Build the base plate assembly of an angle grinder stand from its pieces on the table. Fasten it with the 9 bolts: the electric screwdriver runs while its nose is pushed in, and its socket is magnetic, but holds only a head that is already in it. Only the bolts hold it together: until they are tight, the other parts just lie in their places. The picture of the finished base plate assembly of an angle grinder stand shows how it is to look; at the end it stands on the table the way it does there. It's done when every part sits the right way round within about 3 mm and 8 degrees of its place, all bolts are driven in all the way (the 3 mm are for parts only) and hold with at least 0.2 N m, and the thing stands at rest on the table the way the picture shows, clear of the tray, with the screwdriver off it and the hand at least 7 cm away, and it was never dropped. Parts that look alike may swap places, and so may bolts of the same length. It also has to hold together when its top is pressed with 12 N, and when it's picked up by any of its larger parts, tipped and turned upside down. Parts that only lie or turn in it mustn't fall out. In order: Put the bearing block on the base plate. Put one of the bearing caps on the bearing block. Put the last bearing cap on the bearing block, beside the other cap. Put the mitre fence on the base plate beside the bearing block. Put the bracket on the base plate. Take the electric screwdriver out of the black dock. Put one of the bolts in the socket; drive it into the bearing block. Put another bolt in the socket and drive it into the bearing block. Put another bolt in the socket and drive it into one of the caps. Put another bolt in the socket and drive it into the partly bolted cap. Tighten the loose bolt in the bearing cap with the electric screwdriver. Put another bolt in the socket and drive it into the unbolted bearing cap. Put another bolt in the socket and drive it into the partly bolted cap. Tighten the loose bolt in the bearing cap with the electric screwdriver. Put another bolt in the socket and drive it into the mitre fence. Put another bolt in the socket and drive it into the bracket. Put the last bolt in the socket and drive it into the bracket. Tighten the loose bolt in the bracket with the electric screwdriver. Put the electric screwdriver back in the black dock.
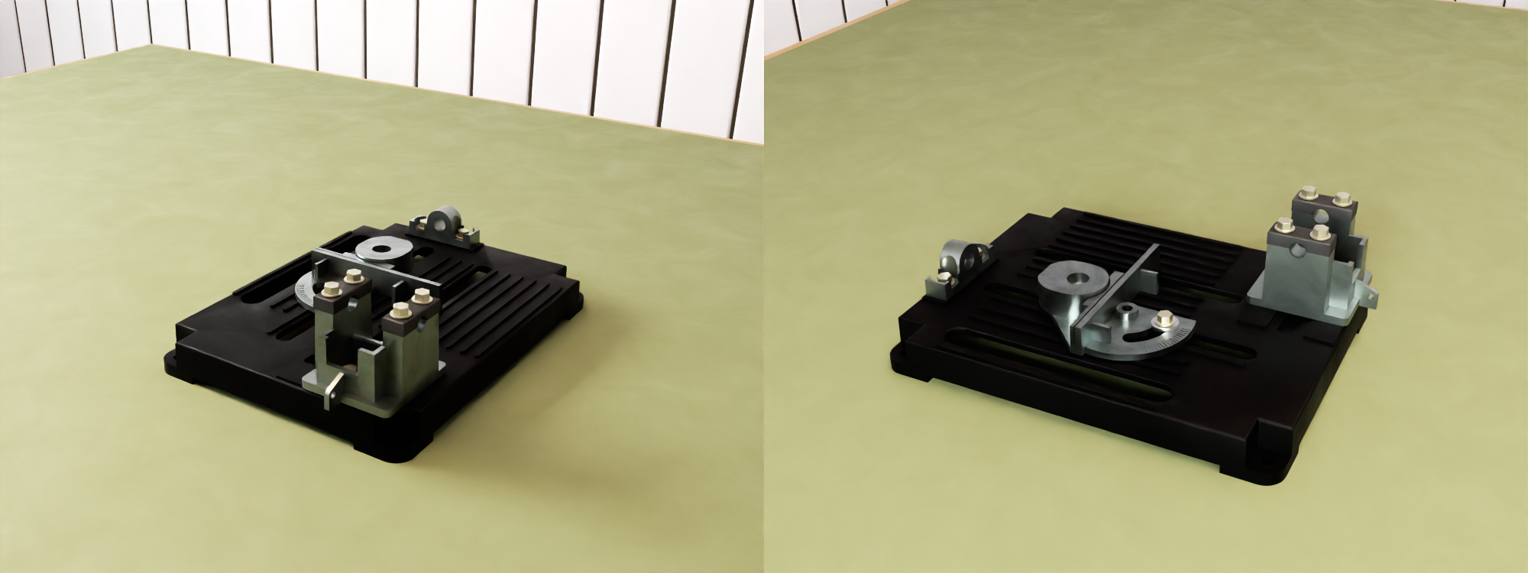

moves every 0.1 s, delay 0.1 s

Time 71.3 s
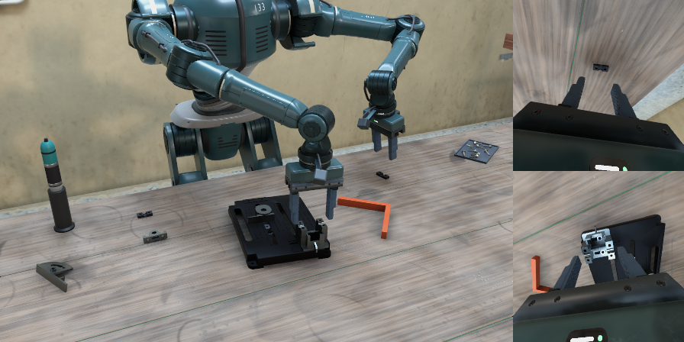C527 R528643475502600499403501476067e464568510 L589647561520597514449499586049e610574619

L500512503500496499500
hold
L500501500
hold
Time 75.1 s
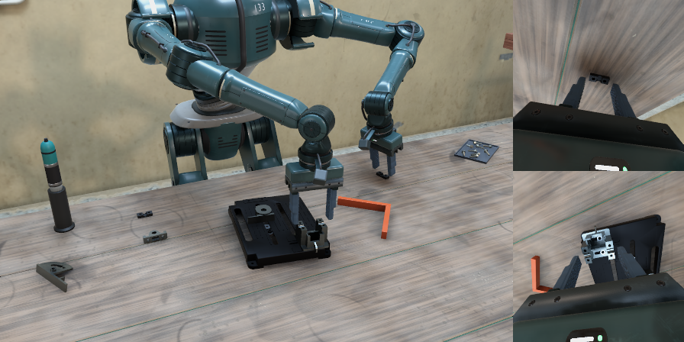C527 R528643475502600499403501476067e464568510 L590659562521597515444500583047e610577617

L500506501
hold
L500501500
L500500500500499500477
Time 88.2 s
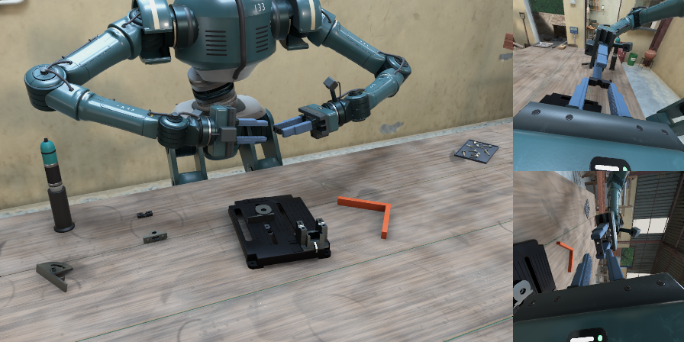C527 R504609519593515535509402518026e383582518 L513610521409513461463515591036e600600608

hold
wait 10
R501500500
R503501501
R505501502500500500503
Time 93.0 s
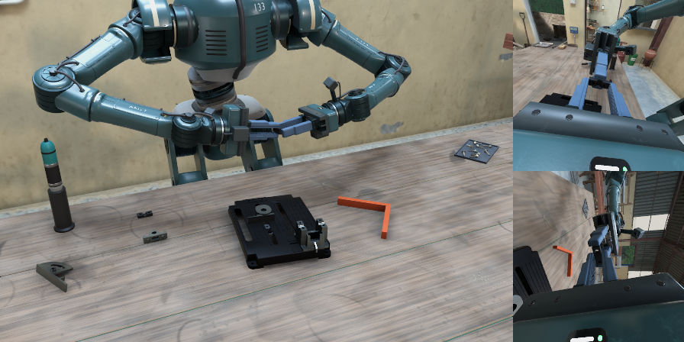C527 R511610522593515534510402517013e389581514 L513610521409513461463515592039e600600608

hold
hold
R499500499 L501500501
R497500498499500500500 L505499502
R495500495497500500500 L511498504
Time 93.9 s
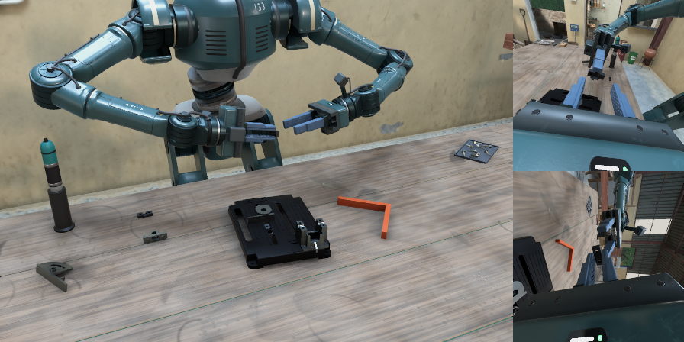C527 R509610519592519533510404528013e388579514 L521608524410516460462513592047e603595614

R503508485470492504500 L537494510520496487500
R504509485469491504500 L536496510523495485500
R505509485469489504500 L537495509524493483500
R506510484470487504500 L538495509524491483500
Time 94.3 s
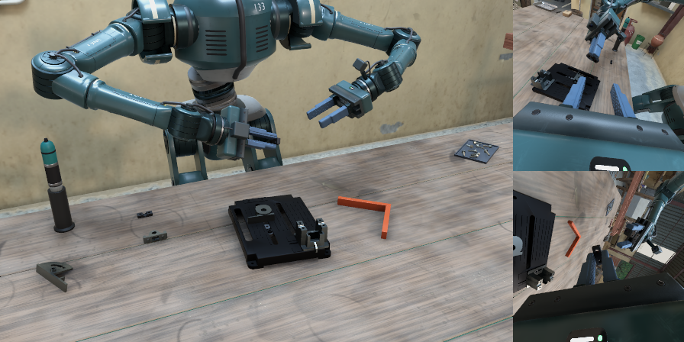C527 R509615511586540531508428569013e393570509 L538605529419546464456493590047e610577620

R507510484470486505500 L539493509524489482500
R507510483471485505500 L539492509523488482500
R506510483472484505500 L539492509521487481500
R506511483473482505500 L538492510520486481500
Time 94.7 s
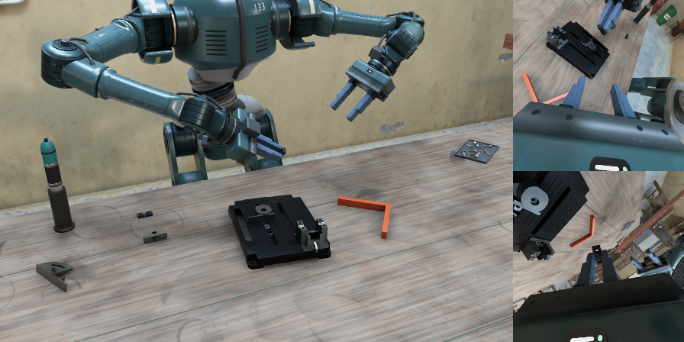C527 R512619504577558527494464593013e402564505 L555602533440575473439479576047e611569619

R507511482474481506500 L537492510519485480500
R507511482475480506500 L537492509518485480500
R507511482476479506500 L534493508516484479500
R507511482477478507500 L531494507515484479500
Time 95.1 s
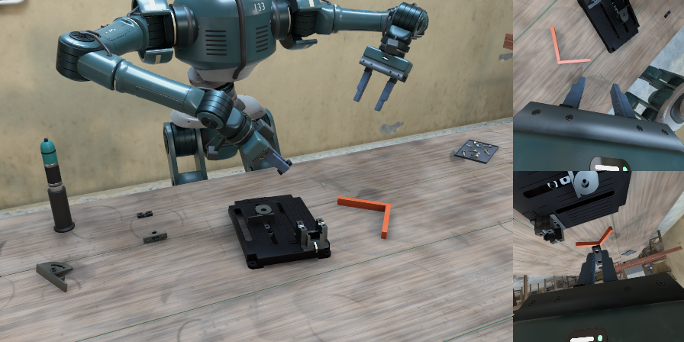C527 R515624496564574523468499595013e413560502 L571599537470594485418482554047e611564614

R507510483478477508500 L526494507512485481500
R507510484479476508500 L522494505510488484500
R507511484481475508500 L515495504506492489500
R507511484482474509500 L509497502503496494500
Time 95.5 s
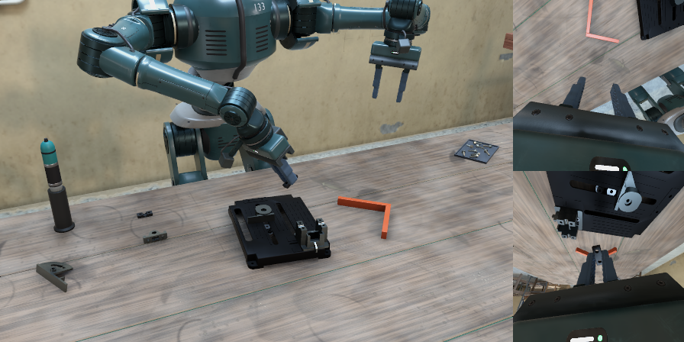C527 R518628489547587517436520574013e426558501 L582596540497600498406498535047e610561608

R506511484483473509500 L504499501502498497500
R505510484485473509500
R504511485486473510500
R505511486487472511500
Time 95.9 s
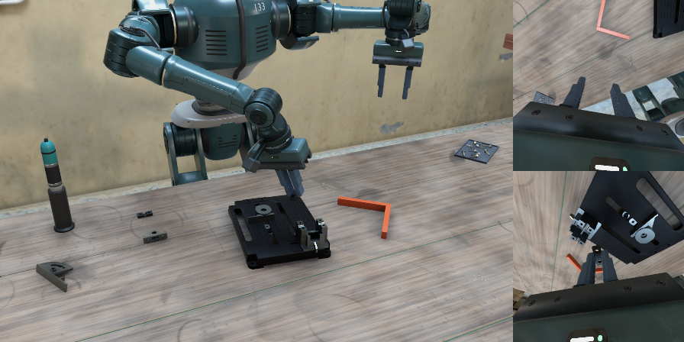C527 R520632483531594512413524543013e436559501 L583596540501600500405501532047e610561608

R505511487489471511500
R504511487491472511500
R503511489492475510500
R503510491494479509500
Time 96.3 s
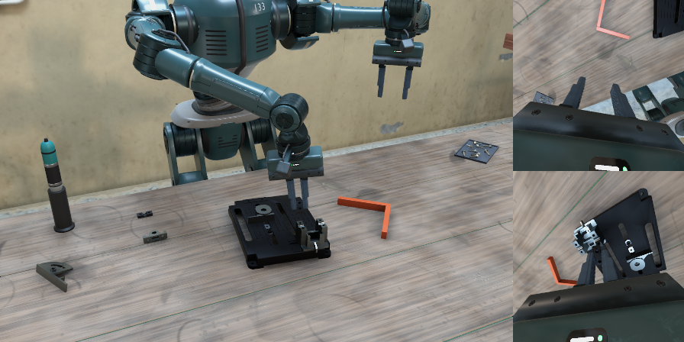C527 R522637476510599505401510496013e453562505 L583596540501600500405501532047e610561607

R502508493496485507500
R501506495497492504500
R501503498499497501500
hold
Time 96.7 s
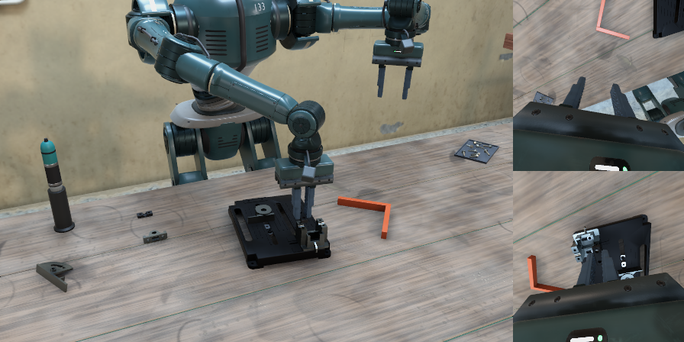C527 R523640473501600501403501478013e459564507 L583596540501600500405501532047e610561607

hold
hold
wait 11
R500502500
R500503500
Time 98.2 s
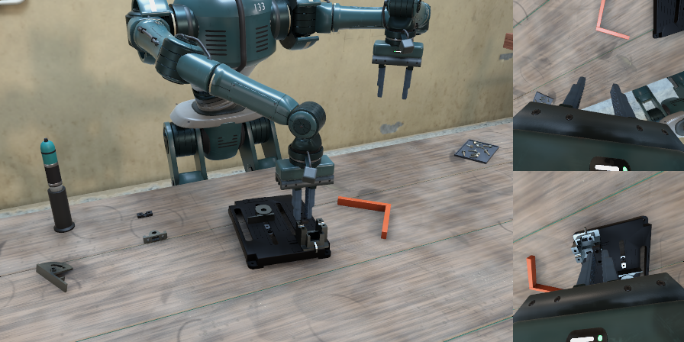C527 R523640473501600501403501477013e459564507 L583596540501600500405501532047e610561608

R500504501
R500504500499500500500
R499505500
R499505500
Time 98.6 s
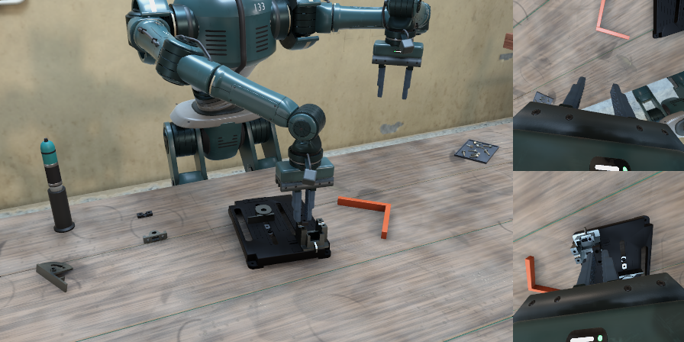C527 R523642473501600500403501477013e459565507 L583596540501600500405501532047e610561608

R499505500
R500504500
R500504500
R500503500
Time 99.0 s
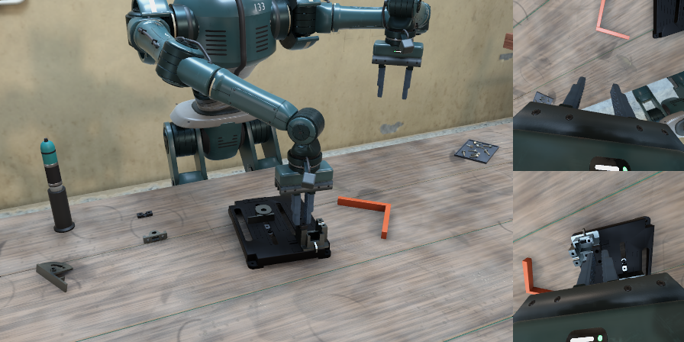C527 R523644474501600500403501477013e459566507 L583596540501600500405501532047e610561608

R500503500
R500504500
R500500500
hold
hold
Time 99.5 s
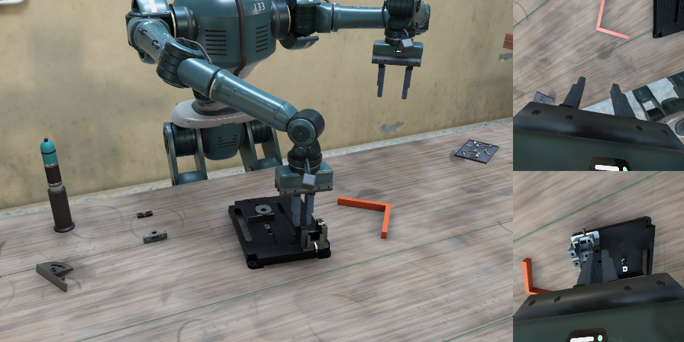C527 R523644474501600500403501477013e459566507 L583596540501600500405501532047e610561608

hold
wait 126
R500500499500500500514
R500500499500500500509
hold
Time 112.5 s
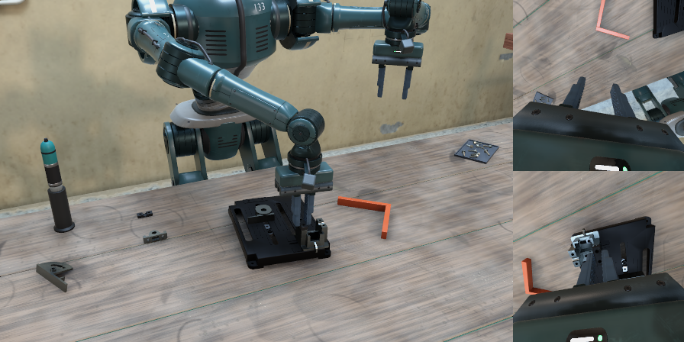C527 R523644473501600500403501477021e459566507 L583596540501600500405501532047e610561608

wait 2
R500498500
R500494500
R495488502
R489484504500499500505
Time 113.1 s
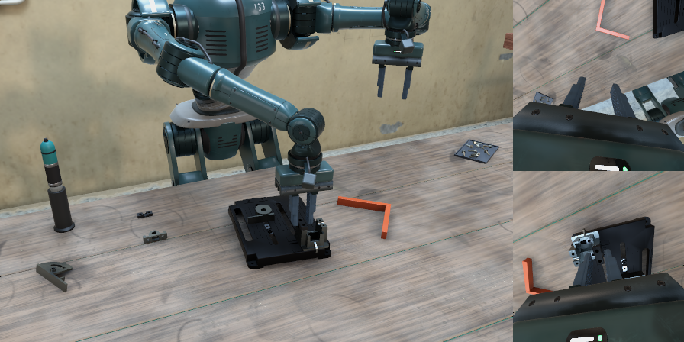C527 R523642473501600500403501477022e458564507 L583596540501600500405501532047e610561608

R477486508
R466491513500499500500
R456497517501498500500
R452500518501497500505
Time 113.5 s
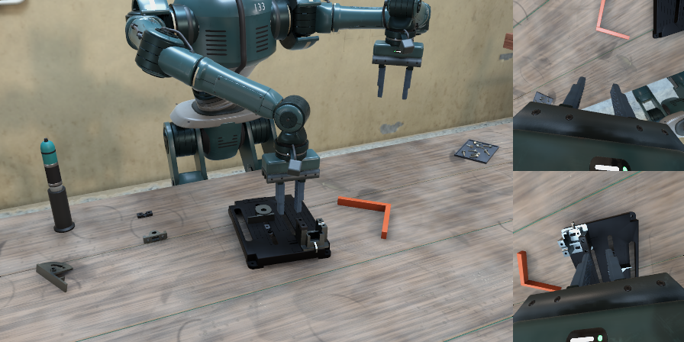C527 R514638477501600499403501476027e447559503 L583596540501600500405500532047e610561608

R450503520
R449504521500498501503
R450506522500498501500
R450508521501498500504
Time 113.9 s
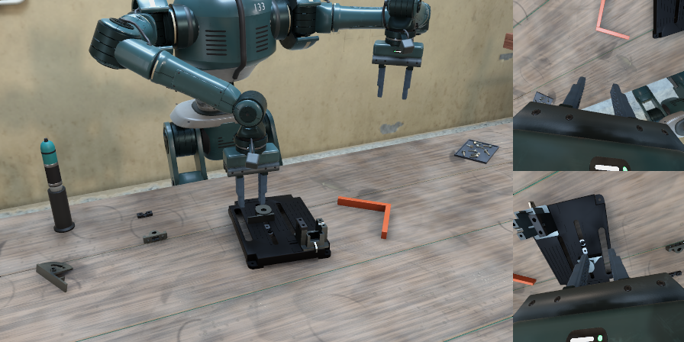C527 R493638485501600500404501472035e426554501 L583596540500600500405500532047e610561608

R451509521501498500500
R451508521501497501504e456496510
R451508521
R450509520501498500503e450511518
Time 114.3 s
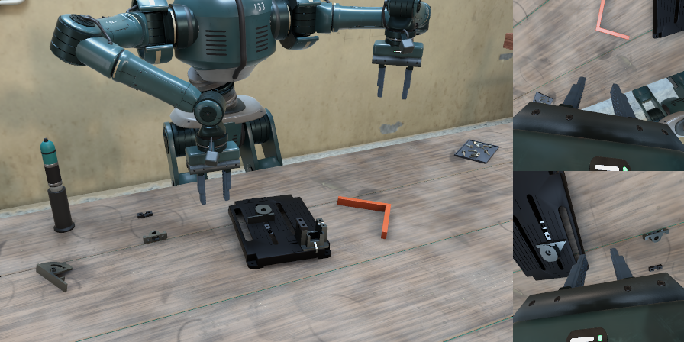C527 R472642494501600500405501469043e406552504 L583596540501600500405500532047e610561608

R450510519500498500500e447518523
R450510518500498500500e448519528
R451511518500497501500
R451513519501497501500e454517536
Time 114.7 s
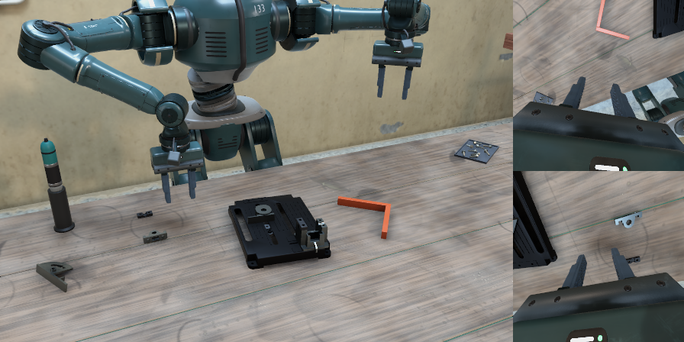C527 R449646504502600500406502466046e379559517 L583595540501600500405501532047e610561607

R456515518501498501500 Le500499500
R464514514500498500505e470511532
R475511510
R484509507
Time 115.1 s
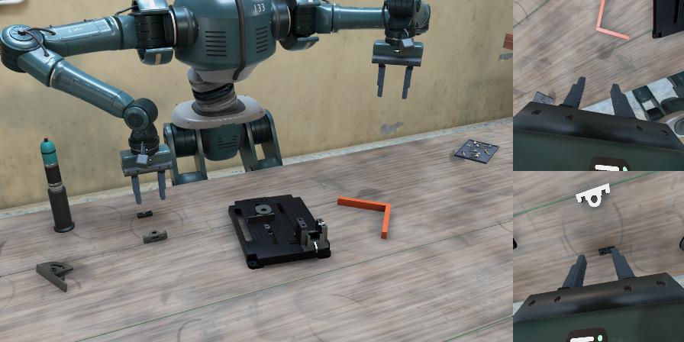C527 R432652511501600501407501462051e366564531 L583596540501600500405501532047e610562607

R493503502500500501497
R497502501
hold
hold
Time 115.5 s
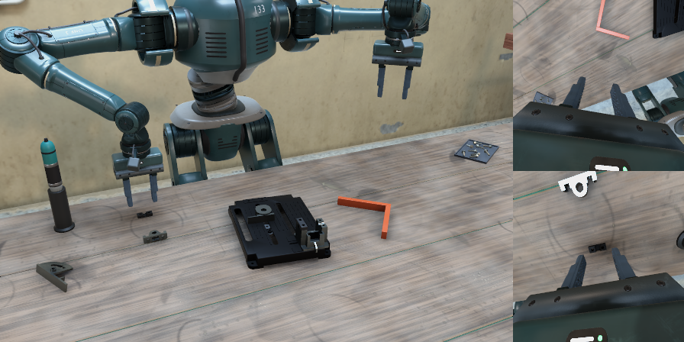C527 R429653512501600500407501462048e365565532 L583596540501600500405501532047e610561607

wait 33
R500501500
R500504500
R501509500
R501513499501500500503e503508497
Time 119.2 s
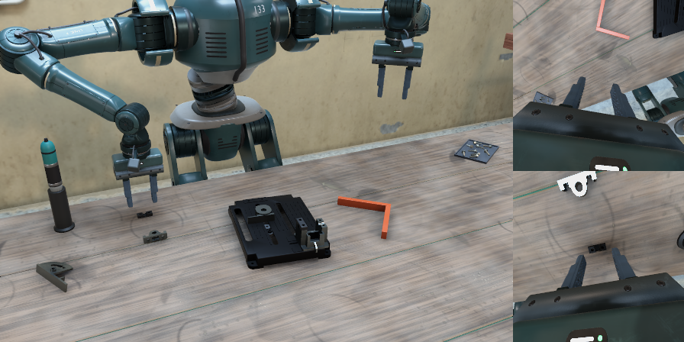C527 R429655512500600501407501462048e366565531 L583596540501600500405501532047e610562607

R501514499
R501514500500500500496
R501512500
R500509500
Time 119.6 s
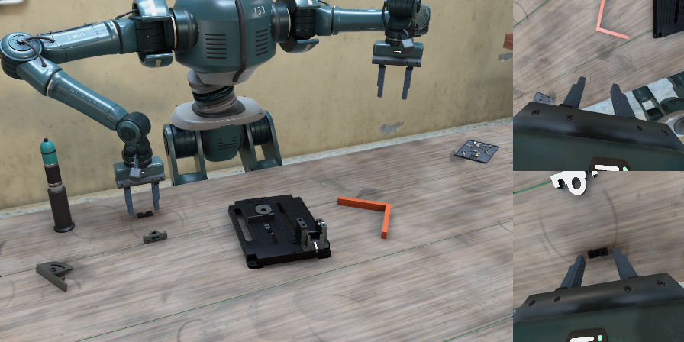C527 R429660512500600501407501462048e367567530 L583596540501600500405501532047e610562607

R500505500
hold
hold
R500500499500500500477
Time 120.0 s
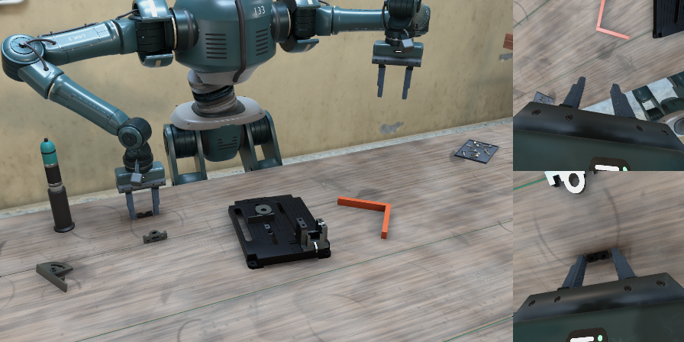C527 R429662512500600501407501462047e368568529 L583596540501600500405501532047e610562607

hold
hold
hold
hold
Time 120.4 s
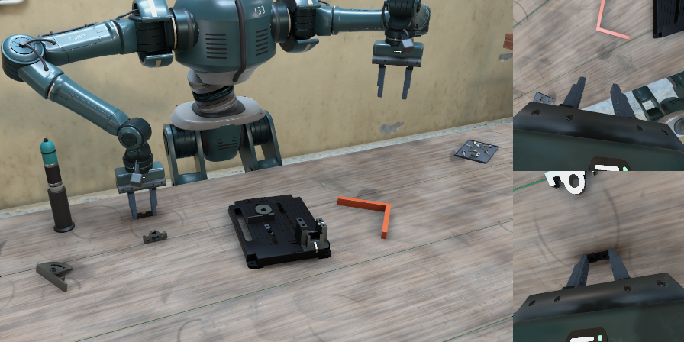C527 R429662512500600501407501462036e368568529 L583596540501600500405501532047e610562607

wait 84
R500499500 L499500500500500501500
R501496500 L496499499499498504500
R502490500500500499500 L492499498497496508503
R506481501501501498500 L485498496494493515500
R512472502502504496500 L476496495493490522494
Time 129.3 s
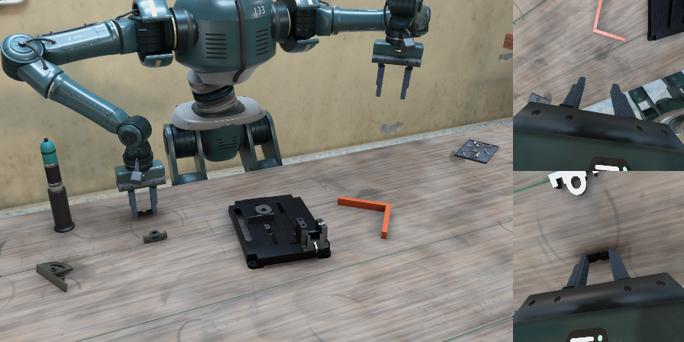C527 R430659511501600501407502463036e367567530 L581595539492600497404493528050e610563609

R521465504504509492500 L468493492493488527500
R529462506507514488500 L462492490493487530487
R534461506510518485500 L456490489494488531500e501506515
R538462506513520483500 L454487489495488532496
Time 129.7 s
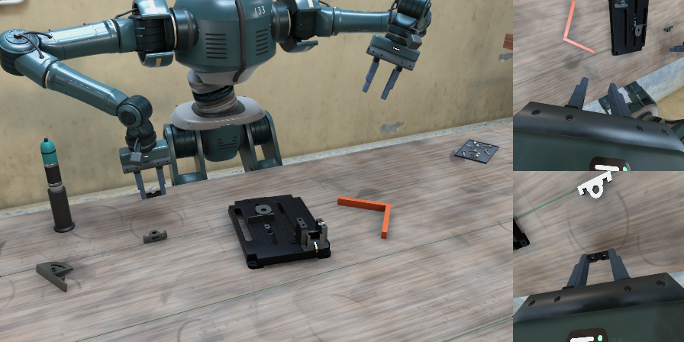C527 R440645513515599507404517478036e365564533 L567593536456588483410458514037e611566615

R540463506515521482500 L452485488496489533500
R541464507516520482500 L452486487497490533496
R542463506517519483500 L452485487498492533500
R542464505518518484500 L452484487499493534497
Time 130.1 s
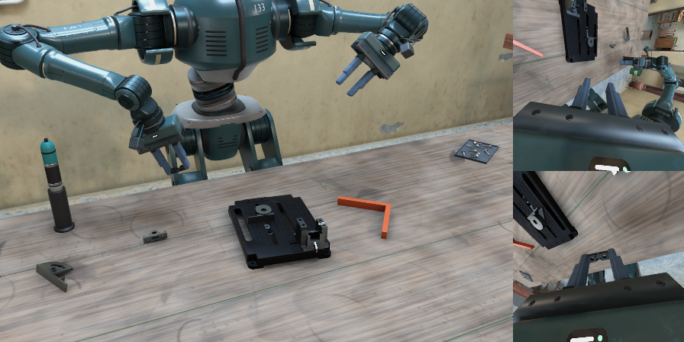C527 R457629516543588519410542513036e365562532 L547587531425559470437422505029e611571617

R542463504519518485500 L454485487499494534500
R543462505520517486500 L457487488499496533500
R543462507522515486500 L463489489500497528500e494526486
R542463507523514486500 L469491491500498523500
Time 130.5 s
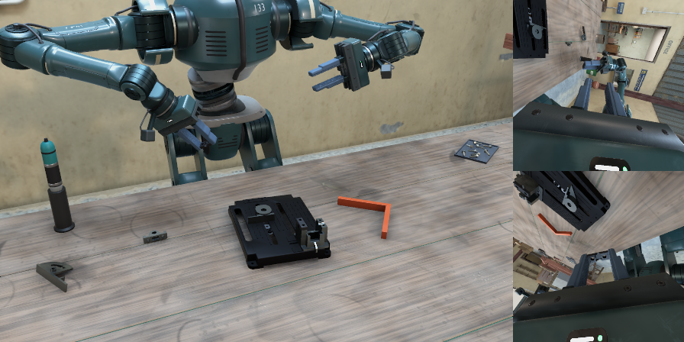C527 R475613518566570527428550547036e369562527 L528582526409518464480402502026e609581613

R541464505524513486500 L479494494500499515500
R541464504526512486500e516501484 L488496497500500508500
R540465504527510486500
R538466503528509487500
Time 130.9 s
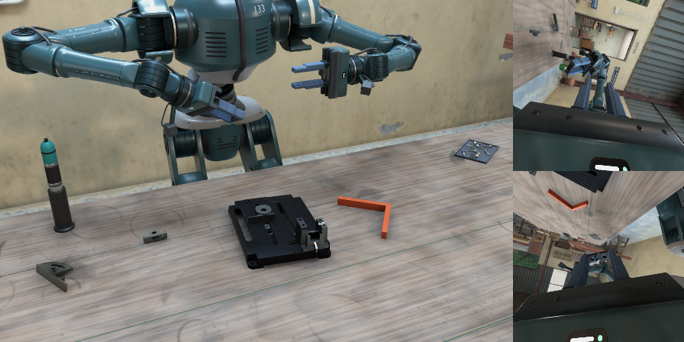C527 R490600520582547533446542573036e374563522 L520580524407501463498400501026e607586610

R534468503528507487500 L500501500
R530471503528506488500
R526475503525504489500
R521479502520502491500
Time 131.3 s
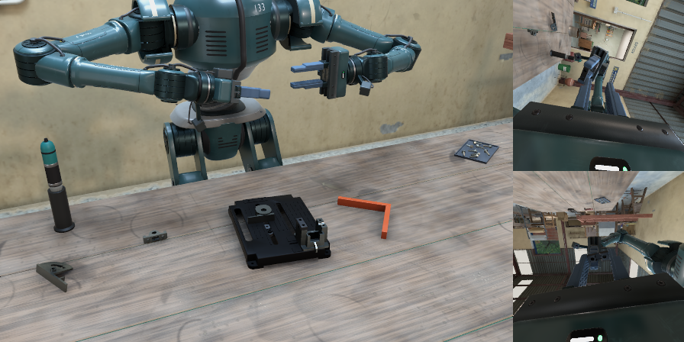C527 R507585522592513537462513591036e384571515 L520580524407501463499400501026e607586610

R514485501513501494500
R508491501507501497500
hold
hold
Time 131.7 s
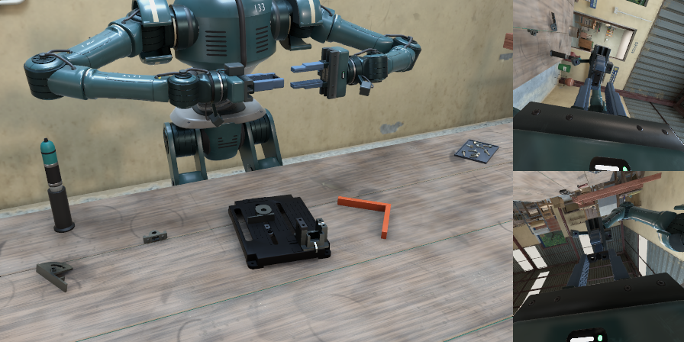C527 R512579522593500536464500593036e387575513 L520580524407501463499400501026e607586610

R500500500
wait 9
L499500500
L498500500
L496500499500500500503
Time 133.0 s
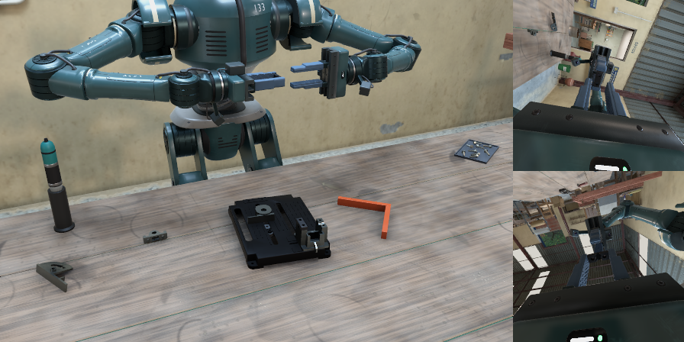C527 R512579522593500536464500593036e387574513 L520580524407501463499400501026e607586610

L492500498
L488500497500499500500
L487500496500499499495
L487499496
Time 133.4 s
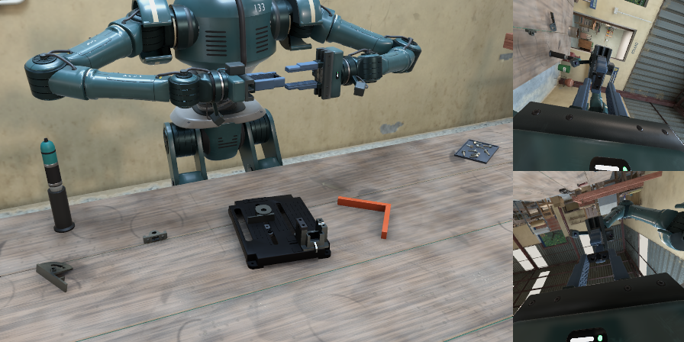C527 R512579522593500536464500593036e387574513 L516580523407501462498400501029e606587608

L490499497
L493500498
hold
hold
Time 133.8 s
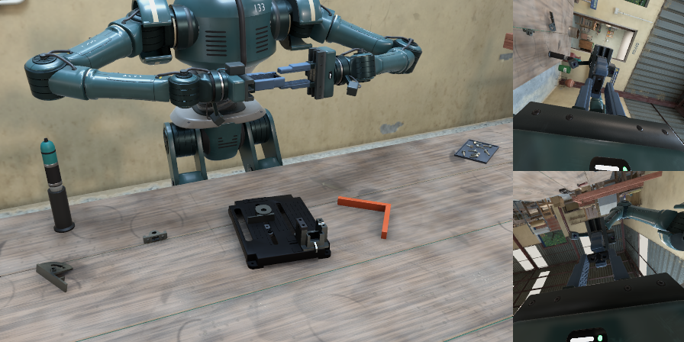C527 R512579522593500536464500593036e387574513 L512580522408502462498400501024e605587604

L500501500500500500476
hold
hold
hold
